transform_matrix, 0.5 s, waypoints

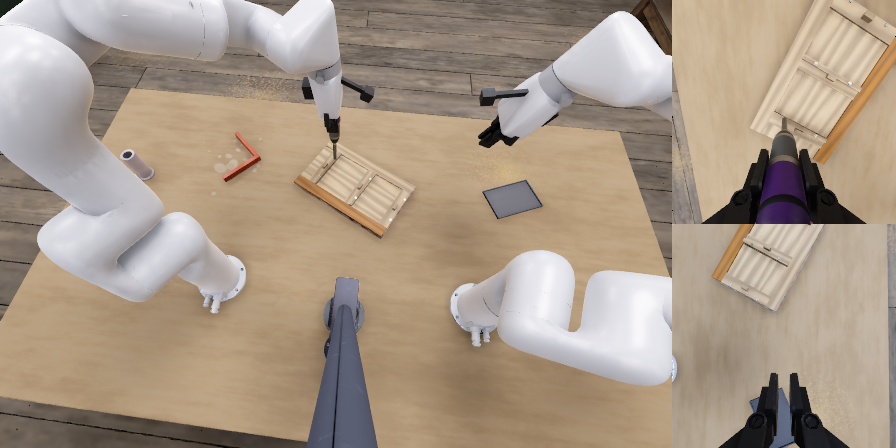R 419 -299 231, -1 35 -94, 100 1 -1, 11. L 466 83 189, 1 -12 -99, -100 0 -1, 29. Camera -100 7 785, 41 5 -91, 12 -99 0
right matrix: -0.004 1.000 -0.007 0.419 0.938 0.006 0.348 -0.299 0.348 -0.005 -0.938 0.231; gripper: 0.011
left matrix: 0.000 -1.000 0.007 0.466 -0.993 -0.001 -0.118 0.083 0.118 -0.006 -0.993 0.189; gripper: 0.029

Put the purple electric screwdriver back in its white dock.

left matrix: 0.001 -1.000 0.004 0.466 -0.993 -0.001 -0.120 0.084 0.120 -0.004 -0.993 0.188; gripper: 0.000
